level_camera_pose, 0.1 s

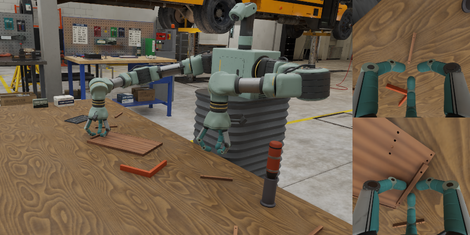R -360 488 1386, -4 100 2, -89 -4 45, 23, tips 0 -20 133, 17 10 133, -17 10 132. L 154 392 993, 0 100 0, 55 0 -83, 28, tips 0 22 133, 19 -11 132, -19 -11 133. Base. Camera 502, 1 27 96, 100 -4 0
R410622597496600502411496545023t500500500i500500500m500500500 L539598498500600500555500417028t500500500i500500500m500500500 B500500500

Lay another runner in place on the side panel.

R410619596496600502411496545024t500499500 Lt500500499m500500499
